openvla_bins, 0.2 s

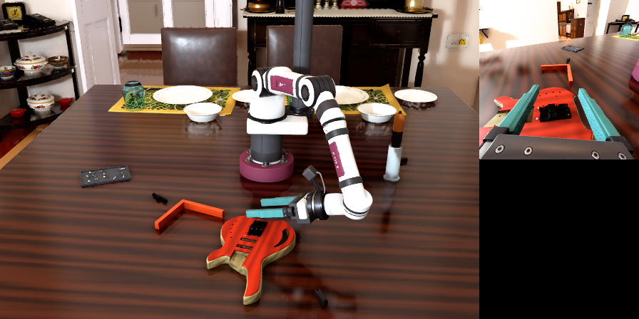R 47 119 1230, -87 9 49, 45 -24 86, 74. Camera 1467, -1 -91 -42

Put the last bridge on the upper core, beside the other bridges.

121 118 135 112 136 150 235
